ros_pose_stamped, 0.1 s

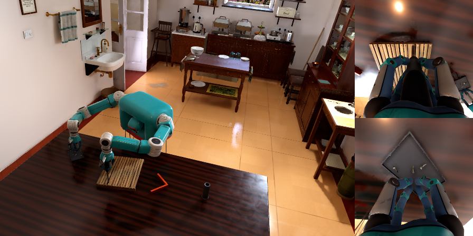R 518 -204 809, 0 1 -100, -17 -98 -1, 12, tips 0 -12 123, 12 0 123, 0 13 123, -12 0 123. L 542 253 935, 0 -3 -100, 99 -11 0, 22, tips 0 20 123, 19 0 122, 0 -16 122, -16 0 122. Base. Camera 1261 1415 2069, -66 -57 -49, -69 72 8
right_pose: {position: {x: 0.5175, y: -0.2039, z: 0.8086}, orientation: {x: -0.996, y: 0.087, z: 0.000, w: 0.003}}
right_gripper: {position: 0.0121}
right_thumb: {thumb_x: 0.0000, thumb_y: -0.0125, thumb_z: 0.1233}
right_index: {index_x: 0.0123, index_y: 0.0000, index_z: 0.1230}
right_middle: {middle_x: 0.0000, middle_y: 0.0130, middle_z: 0.1229}
right_ring: {ring_x: -0.0123, ring_y: 0.0000, ring_z: 0.1228}
left_pose: {position: {x: 0.5416, y: 0.2532, z: 0.9350}, orientation: {x: 0.744, y: 0.668, z: -0.011, w: 0.013}}
left_gripper: {position: 0.0222}
left_thumb: {thumb_x: 0.0000, thumb_y: 0.0197, thumb_z: 0.1226}
left_index: {index_x: 0.0191, index_y: 0.0000, index_z: 0.1224}
left_middle: {middle_x: 0.0000, middle_y: -0.0159, middle_z: 0.1217}
left_ring: {ring_x: -0.0159, ring_y: 0.0000, ring_z: 0.1220}
base: {forward: 0.0000, left: 0.0000, turn_left: 0.000}

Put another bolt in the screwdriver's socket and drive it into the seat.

right_pose: {position: {x: 0.5177, y: -0.2041, z: 0.8089}, orientation: {x: -0.996, y: 0.087, z: 0.000, w: 0.003}}
right_gripper: {position: 0.0122}
right_thumb: {thumb_x: 0.0000, thumb_y: -0.0126, thumb_z: 0.1233}
right_index: {index_x: 0.0126, index_y: 0.0000, index_z: 0.1228}
right_middle: {middle_x: 0.0000, middle_y: 0.0131, middle_z: 0.1229}
right_ring: {ring_x: -0.0124, ring_y: 0.0000, ring_z: 0.1228}
left_pose: {position: {x: 0.5409, y: 0.2526, z: 0.9344}, orientation: {x: 0.744, y: 0.668, z: -0.011, w: 0.013}}
left_gripper: {position: 0.0072}
left_thumb: {thumb_x: -0.0010, thumb_y: -0.0033, thumb_z: 0.1086}
left_index: {index_x: -0.0139, index_y: 0.0030, index_z: 0.0984}
left_middle: {middle_x: -0.0040, middle_y: 0.0111, middle_z: 0.1037}
left_ring: {ring_x: 0.0141, ring_y: 0.0030, ring_z: 0.1010}
base: {forward: -0.0001, left: 0.0000, turn_left: 0.000}
